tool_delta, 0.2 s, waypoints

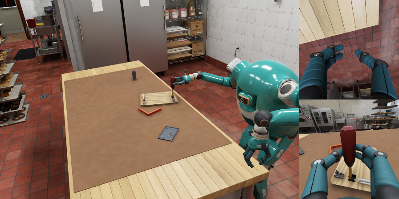R 139 757 1785, -94 11 -31, -31 0 95, 24, tips 0 -21 145, 12 21 146, -12 21 146. L 431 776 831, 0 100 0, 100 0 6, 29, tips 0 24 145, 12 -22 146, -12 -23 146. Base. Camera 1669, -3 45 89, 100 7 0

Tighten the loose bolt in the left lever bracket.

R496500500500500500485t500527487i500479491m500479492 L500500500500500500500t500500500i500499500m500500500 B500500500
